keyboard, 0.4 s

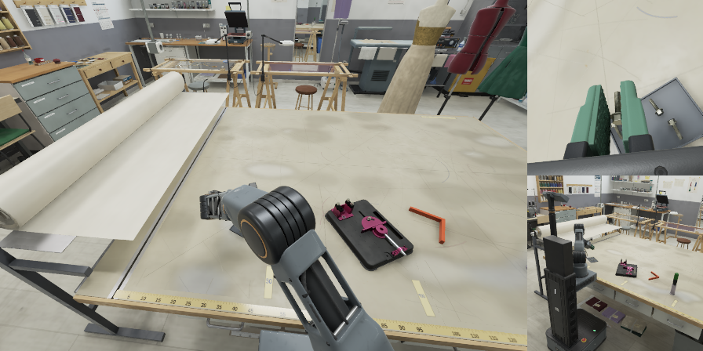R -51 584 536, 55 57 61, 59 24 -77, 13. Base. Camera 1502, 0 64 77, 100 0 0

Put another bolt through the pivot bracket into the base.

> d68 r20 w2 k1 e11 j13 x6
